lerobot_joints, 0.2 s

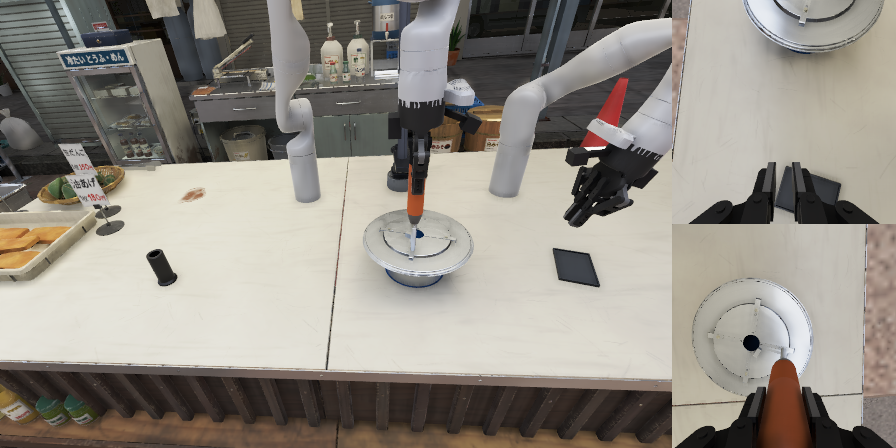R joints 23 32 -22 69 11 80 42, 488 -23 285, 0 2 -100, 100 -7 0, 31. L joints -54 52 -81 102 36 64 56, 476 296 190, 0 -34 -94, -100 0 0, 14. Camera 1041 -112 574, -81 -11 -58, -8 99 -8
{"right_j1.pos": 23.0, "right_j2.pos": 32.3, "right_j3.pos": -21.9, "right_j4.pos": 69.0, "right_j5.pos": 10.9, "right_j6.pos": 79.8, "right_j7.pos": 42.4, "right_grip.pos": 37, "left_j1.pos": -53.8, "left_j2.pos": 51.7, "left_j3.pos": -80.8, "left_j4.pos": 101.5, "left_j5.pos": 35.9, "left_j6.pos": 63.9, "left_j7.pos": 56.4, "left_grip.pos": 16}

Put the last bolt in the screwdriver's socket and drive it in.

{"right_j1.pos": 23.0, "right_j2.pos": 32.4, "right_j3.pos": -21.9, "right_j4.pos": 69.2, "right_j5.pos": 10.9, "right_j6.pos": 79.7, "right_j7.pos": 42.4, "right_grip.pos": 25, "left_j1.pos": -53.8, "left_j2.pos": 51.7, "left_j3.pos": -80.8, "left_j4.pos": 101.5, "left_j5.pos": 35.9, "left_j6.pos": 63.9, "left_j7.pos": 56.5, "left_grip.pos": 16}
